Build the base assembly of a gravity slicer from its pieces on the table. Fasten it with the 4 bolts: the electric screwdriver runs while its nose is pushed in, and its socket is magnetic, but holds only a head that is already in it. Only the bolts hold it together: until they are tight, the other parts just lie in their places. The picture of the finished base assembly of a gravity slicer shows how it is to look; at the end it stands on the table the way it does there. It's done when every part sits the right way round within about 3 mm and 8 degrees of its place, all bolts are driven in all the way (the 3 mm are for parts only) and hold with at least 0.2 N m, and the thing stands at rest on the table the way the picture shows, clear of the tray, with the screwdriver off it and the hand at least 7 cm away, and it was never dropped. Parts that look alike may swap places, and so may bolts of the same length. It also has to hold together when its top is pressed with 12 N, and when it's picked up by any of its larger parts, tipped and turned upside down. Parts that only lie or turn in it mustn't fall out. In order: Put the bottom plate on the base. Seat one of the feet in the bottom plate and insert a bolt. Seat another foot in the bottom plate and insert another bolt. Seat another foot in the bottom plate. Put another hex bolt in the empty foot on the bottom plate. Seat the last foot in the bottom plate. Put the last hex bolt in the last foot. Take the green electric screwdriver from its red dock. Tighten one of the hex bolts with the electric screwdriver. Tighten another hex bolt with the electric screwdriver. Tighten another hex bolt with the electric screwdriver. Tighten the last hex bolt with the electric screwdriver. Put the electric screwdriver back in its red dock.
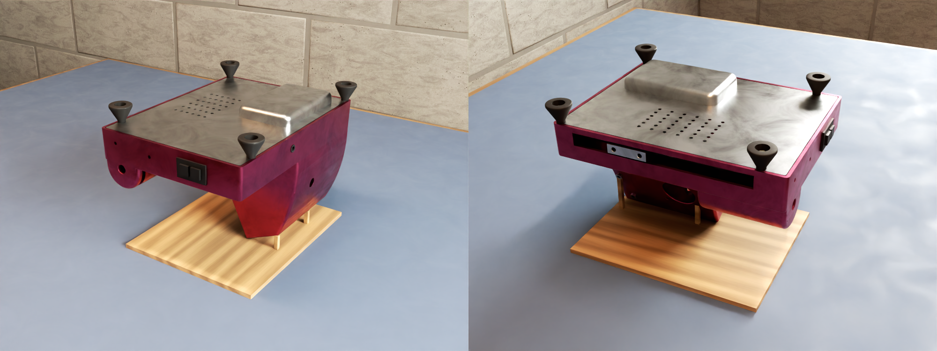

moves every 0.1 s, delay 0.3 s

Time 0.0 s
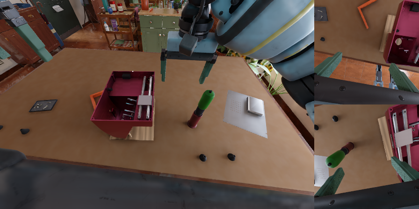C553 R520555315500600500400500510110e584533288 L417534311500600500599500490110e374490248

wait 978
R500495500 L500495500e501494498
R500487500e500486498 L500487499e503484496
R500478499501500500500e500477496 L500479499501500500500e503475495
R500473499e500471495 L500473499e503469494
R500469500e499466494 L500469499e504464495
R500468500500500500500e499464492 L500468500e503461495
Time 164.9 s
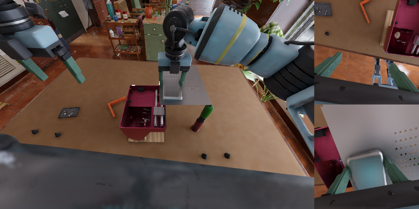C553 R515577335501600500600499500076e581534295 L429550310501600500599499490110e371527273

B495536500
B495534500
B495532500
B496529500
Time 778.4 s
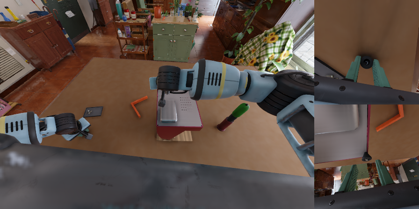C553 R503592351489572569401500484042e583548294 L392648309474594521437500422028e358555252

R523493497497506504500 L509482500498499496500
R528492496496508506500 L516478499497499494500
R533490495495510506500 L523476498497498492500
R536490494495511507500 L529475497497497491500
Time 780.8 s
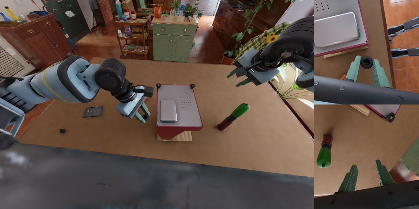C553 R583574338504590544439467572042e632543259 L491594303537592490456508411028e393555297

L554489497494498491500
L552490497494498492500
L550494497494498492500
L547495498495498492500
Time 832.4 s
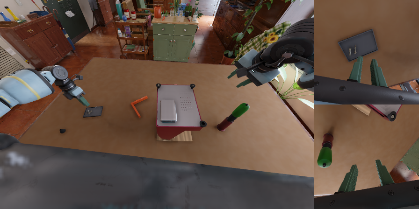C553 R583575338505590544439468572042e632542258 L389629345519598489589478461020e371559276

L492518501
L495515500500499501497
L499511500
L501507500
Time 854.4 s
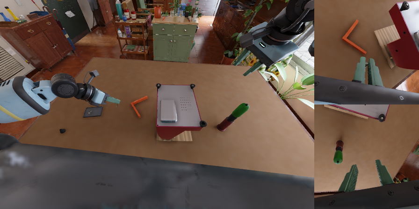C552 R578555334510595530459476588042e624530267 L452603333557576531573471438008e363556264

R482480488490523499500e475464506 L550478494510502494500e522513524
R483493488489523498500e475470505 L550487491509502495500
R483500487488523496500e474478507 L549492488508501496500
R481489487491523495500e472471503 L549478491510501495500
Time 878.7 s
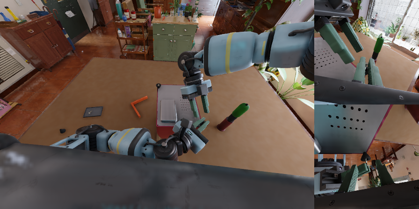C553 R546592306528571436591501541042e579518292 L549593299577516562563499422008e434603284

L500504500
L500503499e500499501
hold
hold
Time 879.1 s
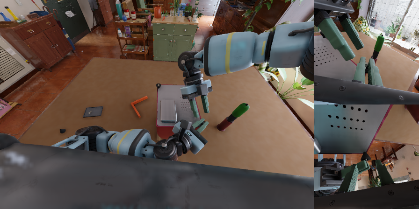C553 R546592306528571436591501541042e579518292 L549595299577517562563499422008e433603283

hold
hold
hold
hold
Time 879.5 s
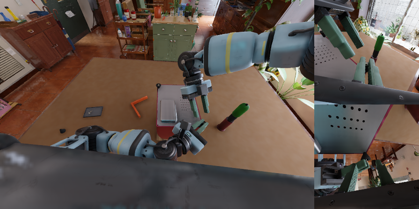C553 R546592306528571436591501541042e579518292 L549596299577517562563499422008e433603283

hold
hold
hold
hold
hold
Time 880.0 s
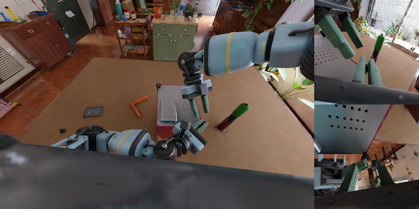C553 R546592306528571436591501541042e579518292 L549596299577516562563499422008e433603283

hold
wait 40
L500500501500499500500
L500500501500498499500
L500500500500498499500
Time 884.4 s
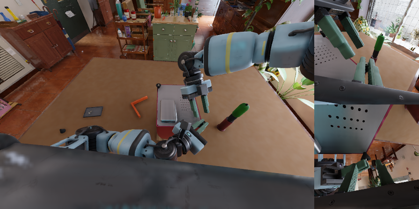C553 R546592306528571436591501541042e579518292 L549596299577516562563499422008e433603283

hold
hold
hold
hold
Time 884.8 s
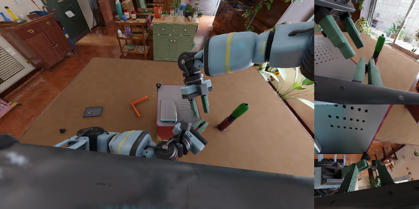C553 R546592306528571436591501541042e579518292 L549596299576516563564499423008e434604282

hold
hold
hold
hold
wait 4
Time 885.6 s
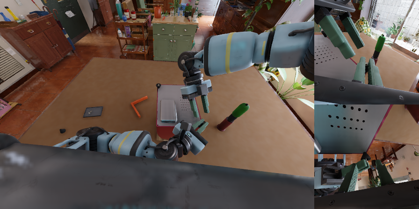C553 R546592306528571436591501541042e579518292 L549596299576516563564499423008e434604282

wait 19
L500500500500499500507
hold
hold
hold
hold
L499498500
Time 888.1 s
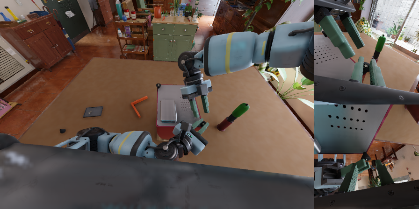C553 R546592306528571436591501541042e579518292 L549596299575516564565499424015e434604282

L498495500
L496491498
L495488495
L494489495
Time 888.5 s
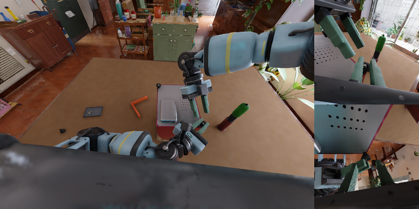C553 R546592306528571436591501541042e579518292 L549596299575516564565499424015e434604282

L496493496
L498497498
hold
hold
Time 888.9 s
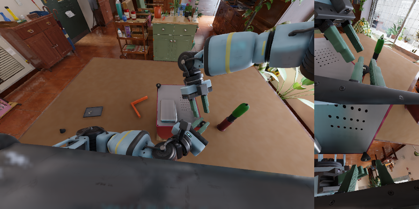C553 R546592306528571436591501541042e579518292 L547591298575516564565499424015e434604282

L500500500
hold
hold
hold
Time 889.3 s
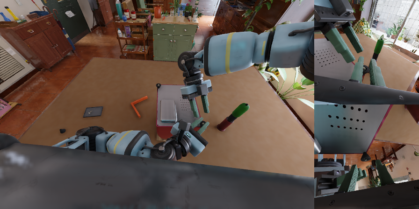C553 R546592306528571436591501541042e579518292 L546590297575516564565499424015e434604282

hold
hold
hold
hold
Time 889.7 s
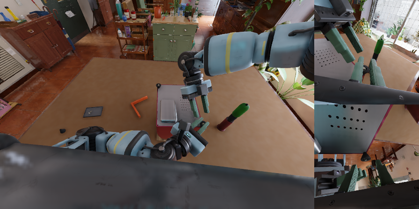C553 R546592306528571436591501541042e579518292 L546590297575516564565499424015e434604282

hold
hold
hold
hold
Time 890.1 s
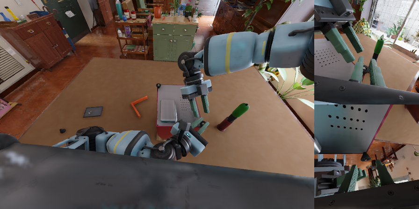C553 R546592306528571436591501541042e579518292 L546590297575516564565499424015e434604282

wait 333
B498503500
B496509500
B493516500
B489522500
B487527500
B485531500
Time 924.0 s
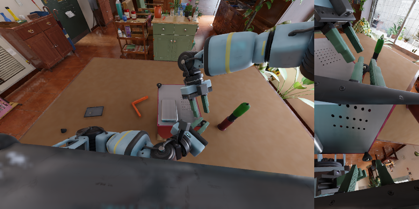C553 R546592306528572436591501541042e578518292 L546591297575516564565499424015e433604282

B484534500
B483535500
B484534500
B485532501
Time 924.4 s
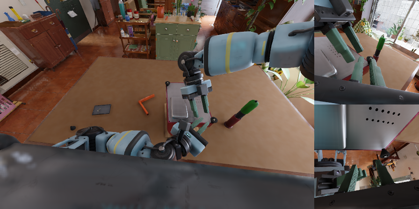C553 R546592306528571436591501541042e581518293 L546590297575516564565499424015e435604283

B486530501
B487526500
B490521500
B493515500
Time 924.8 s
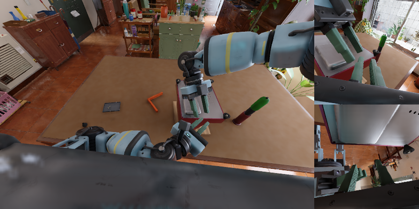C552 R546592306528571436591501541042e581518293 L546590297575516564565499424015e436604283

B496509500
hold
hold
hold
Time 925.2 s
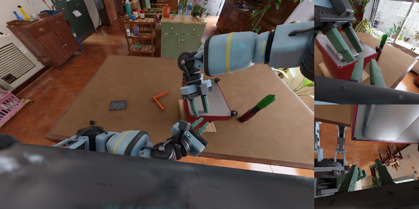C552 R546592306528571436591501541042e580518292 L546590297575516564565499424015e435604283

hold
hold
hold
hold
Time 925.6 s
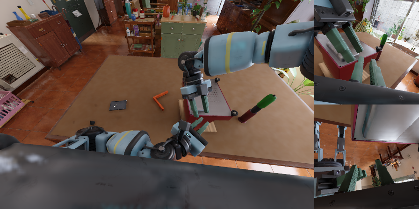C553 R546592306528571436591501541042e579518292 L546590297575516564565499424015e433604282

L500500500
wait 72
R500499501
R499497502 L498499498
R498495504 L495498496
R498491506 L493497494499500499500
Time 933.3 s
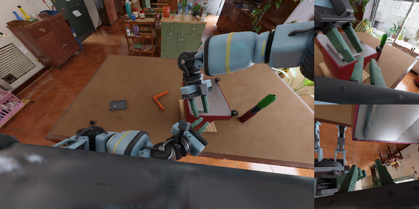C553 R546592306528571436591501541042e579518292 L546590297575516564565499424015e434604282

R498487509502500501500 L492495494496500498505
R500485511504500502500 L493495498493501497500
R504483514506500502500 L494496503489502496500
R509483516508500504500 L493500510484502494500
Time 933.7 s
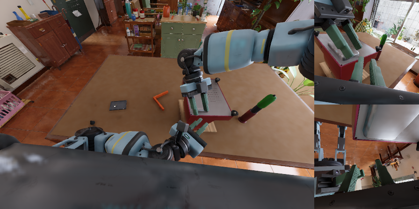C553 R545590307528572436591501541042e578518292 L544590295575516564565498424015e432604282

R516484518511500505500 L489502515480502492503e479494503
R523485519514500506500 L482506519478502492500
R529486520516500507500 L473508520477501492503
R534488520517500507500 L464509520477501493500
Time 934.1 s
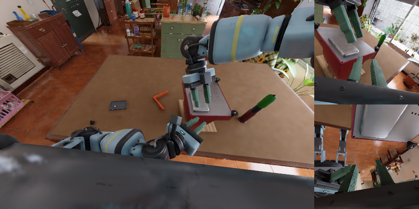C553 R547583313525578442591501541042e581513290 L541588297578521559563482424020e429604282

R536489521517500507500 L458510518478501494500e446481496
R536489521516500507500e532491477 L454511518479500495500
R534491519515500506500 L452512516480499495504
R532494517514500506500e533508481 L450512513480499496500
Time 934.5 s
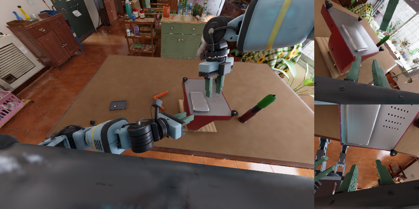C553 R559577322517591462591501541042e594507283 L530591305582530549557450435026e412600281

R528498515512500505500 L450512510480499497500e448460485
R525501513511500504500 L450512510481499497500
R519502511509500504500 L451512508482499497504
R513504506506500503500 L458512504483499498500e469459487
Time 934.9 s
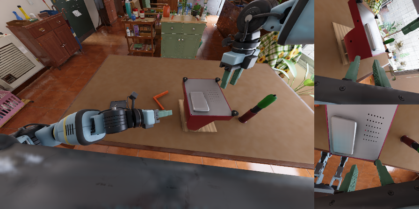C553 R574573330507598483591500541042e608506273 L509596311584538539553429454030e388588276

R509503505504500502500 L463509503485499499500
R506502504503500501500 L465509502486498500500
R504503502 L466510501486498500500
R502502501501500500500 L466510501486498499500e487490481
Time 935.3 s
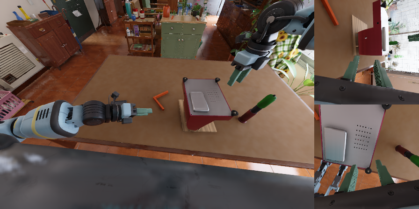C553 R582574334502600495591501541042e616509268 L491601314585543531551418474034e371570270

L464512499484498499504
R501501500 L457516497480497500500
L452517498478496501503
R500500500 L450517498476496501500
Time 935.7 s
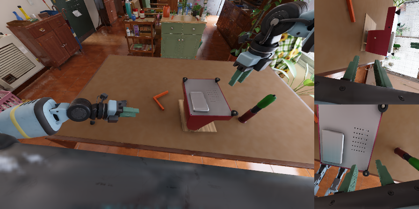C553 R584575336500600499591500541042e617510267 L474605316585548523550414495034e364561263

L450517500475495501500
L450518503476495503500
L449519505476494504503
L449520507476494505500
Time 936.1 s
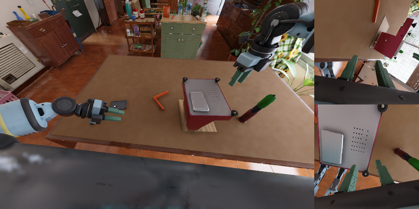C553 R584575336500600499591500541042e618510267 L453612315583554511550418526041e359557254

L450521508476494505500
L452521510477494506500
L455520511478494507500
L458519511479494507500
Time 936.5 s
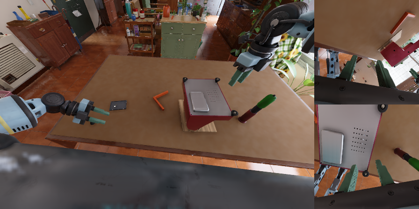C553 R584575336500600499591500541042e618510267 L431620317580560498550435557044e358556253

L462518510481494508500
L464518509482494508500e514510523
L467518509483494508500
L472517508485495508500
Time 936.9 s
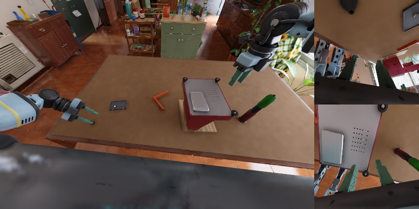C553 R584575336500600499591500541042e618510267 L411628321576563485548461579044e362561260

L478517506488496507500
L485516504491497505500
L492515502494498504500
L497513500497499503500
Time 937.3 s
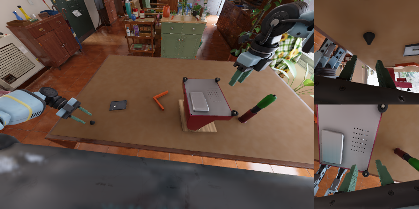C553 R584575336500600499591500541042e618510267 L397635324571566475543488589044e369566269

L500511499498500502500
L502507498
L503504499
hold
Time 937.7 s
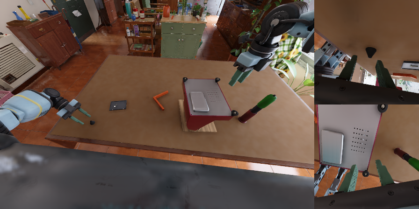C553 R584575336500600499591500541042e618510267 L393641325569567471540498592044e374570275

hold
hold
hold
hold
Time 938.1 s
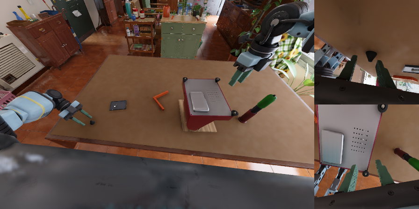C553 R584575336500600499591500541042e618510267 L393643325568567470540500591044e375571275

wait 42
L501501500
L503503501
L506506502
L508508503
L508508502
L506507500
L504505498
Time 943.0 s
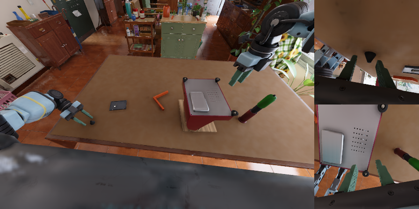C553 R584575336500600499591500541042e618510267 L394644325568567470540500591044e376572276

L503503499500500500497
L502501500
L501500500500500500497
hold
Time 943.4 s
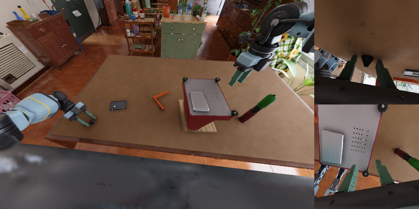C553 R584575336500600499591500541042e618510267 L397647325568567470540500591044e378574276

L500500500500500500497
hold
L500500500500500500497
hold
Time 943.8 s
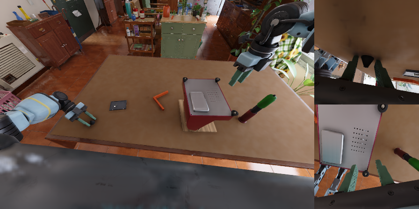C553 R584575336500600499591500541042e618510267 L398648325568567470540500591038e377574276

L500500500500500500497
hold
L500500500500500500497
hold
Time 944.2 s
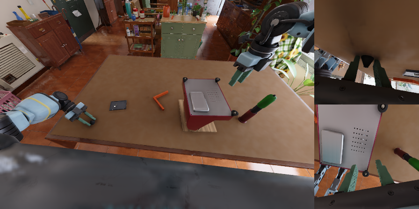C553 R584575336500600499591500541042e618510267 L398648325568567470540500591032e377574276

L500500500500500500497
L500499500502500502500
L500498500503500506500
L500497500506500513500
L500496500509500520497
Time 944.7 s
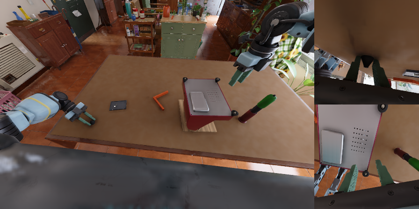C553 R584575336500600499591500541042e618510267 L398648325567567470541500591028e377574276

L500496499511500524500e477471481
L501498499512500527500
L501499500513500528500
L501500500513500529500
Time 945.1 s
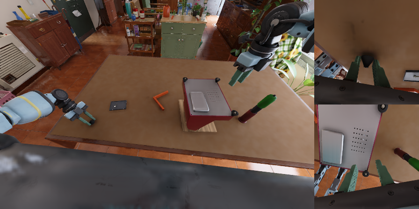C553 R584575336500600499591500541042e618510267 L398647325550584478541500591028e370567270

L500499500513500529500
L500500500513500529500
L499501501514500530500
L499502501514500530500
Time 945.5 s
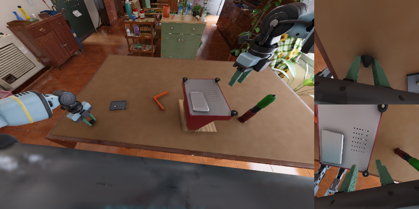C553 R584576336500600499591500541042e618510267 L398647325510599495541500591028e364559265

L499502501513500529500
L499502502512500527500e518516521
L499502501511500523500
L499502501508500517500
